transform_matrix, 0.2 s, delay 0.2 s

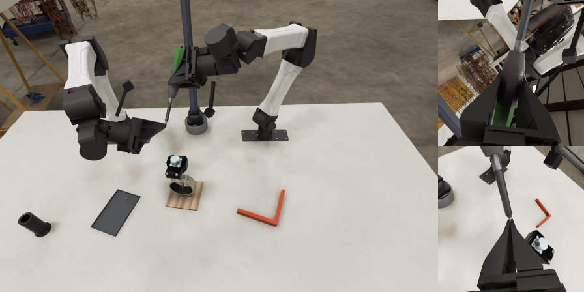R 253 -60 254, -23 84 -50, 67 51 54, 2. L 161 -21 334, -29 -92 -25, 57 -38 73, 30. Camera 752 130 717, -66 -3 -75, 0 100 -3
right matrix: -0.706 0.671 -0.228 0.253 0.212 0.507 0.835 -0.060 0.676 0.541 -0.500 0.254; gripper: 0.002
left matrix: 0.770 0.568 -0.290 0.161 -0.069 -0.377 -0.924 -0.021 -0.634 0.732 -0.251 0.334; gripper: 0.030

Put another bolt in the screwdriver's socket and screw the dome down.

right matrix: -0.700 0.679 -0.222 0.253 0.226 0.504 0.833 -0.059 0.678 0.533 -0.506 0.253; gripper: 0.000
left matrix: 0.771 0.569 -0.285 0.161 -0.063 -0.377 -0.924 -0.020 -0.633 0.731 -0.255 0.333; gripper: 0.020
